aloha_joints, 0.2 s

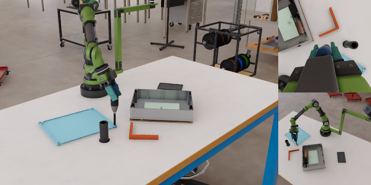R joints 49 19 15 104 12 57 -98, 408 -191 165, 40 23 -89, 50 -86 1, 42. Camera 1523 -1155 803, -65 65 -39, 71 71 0
[0.858, 0.330, 0.259, 1.816, 0.211, 0.994, -1.704, 0.44]

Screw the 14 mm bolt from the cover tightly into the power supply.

[0.859, 0.336, 0.259, 1.821, 0.214, 0.989, -1.703, 0.34]
